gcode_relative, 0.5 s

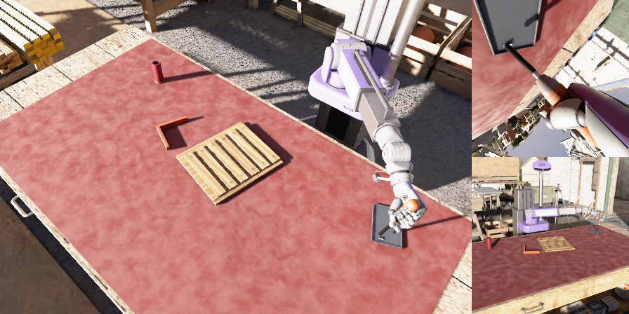R 724 527 164, 99 7 -8, -10 92 -39, 0, tips 36 65 102, 19 31 73, 6 29 74, -8 26 68, -20 28 67. Base. Camera 1391 502 1092, -48 -41 -77, -64 77 0

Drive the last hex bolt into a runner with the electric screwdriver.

G91 G1 X1.0 Y-0.9 Z-3.9 A0.4 B-0.5 C0.0 S0.0
M100 (thumb) 1.5 0.7 -0.5
M100 (index) -0.3 -0.1 1.0
